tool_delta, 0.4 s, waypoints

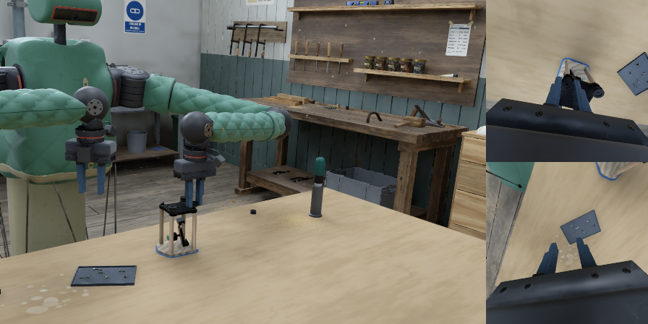R -357 372 1158, 0 100 0, 100 0 -9, 36. L -113 436 1288, 0 100 0, -77 0 -64, 21. Camera 1344, 1 24 97, 100 -5 0

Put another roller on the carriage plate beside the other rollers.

L499499504500500500479
